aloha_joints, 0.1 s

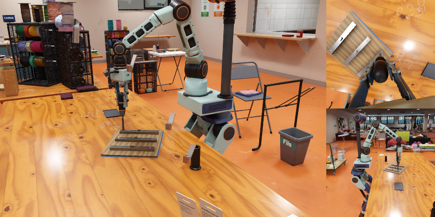R joints -35 24 -42 109 19 54 -47, 478 -3 183, 1 -1 -100, 50 -87 1, 35. Torso joints 305. Base. Camera 881 1400 620, -39 -86 -31, -91 42 -2
[-0.606, 0.412, -0.742, 1.905, 0.334, 0.940, -0.813, 0.25, 0.305, 0.000, 0.000, 0.000]

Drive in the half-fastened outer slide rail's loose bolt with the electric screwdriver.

[-0.605, 0.415, -0.739, 1.910, 0.338, 0.931, -0.816, 0.18, 0.305, 0.000, 0.000, 0.000]
